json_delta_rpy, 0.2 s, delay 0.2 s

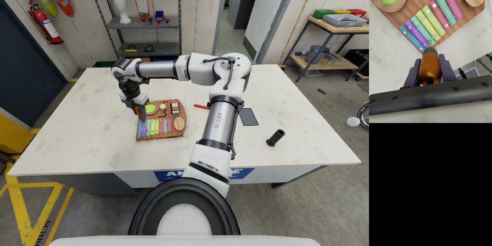R 687 213 195, 0 0 -100, -33 -94 0, 34. Base. Head 0 52. Camera 244 0 683, 62 0 -79, 0 -100 0

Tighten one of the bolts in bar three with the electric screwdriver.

{"arm": {"position": {"x": 0.7, "y": 0.9, "z": 4.8}, "grip": 0.00}}
